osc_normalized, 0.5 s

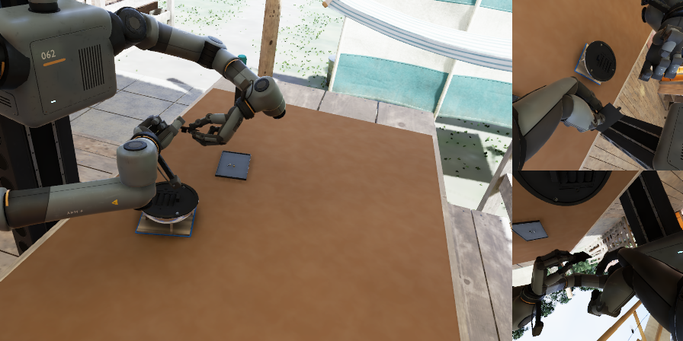R 394 46 1013, 1 97 26, -83 15 -53, 16, tips 17 24 108, 26 69 109, 6 44 75, -13 40 67. L 368 165 936, -92 -35 -17, -35 53 77, 0, tips 17 -40 123, 24 -54 124, 6 -53 124, -14 -42 57. Base. Camera 961 -656 1478, -36 75 -55, 87 49 10

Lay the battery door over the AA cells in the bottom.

[0.003, 0.001, -0.001, 0.000, 0.000, 0.000, 0.66, 0.000, 0.000, 0.000, 0.000, 0.000, 0.000, 0.000, 0.000, 0.000, 0.000, 0.000, 0.000, 0.248, -0.167, 0.144, -0.434, 0.331, 0.088, 1.00, 0.000, 0.000, 0.000, 0.000, 0.000, 0.000, 0.000, 0.000, 0.000, 0.000, 0.000, 0.000, 0.000, 0.000, 0.000]
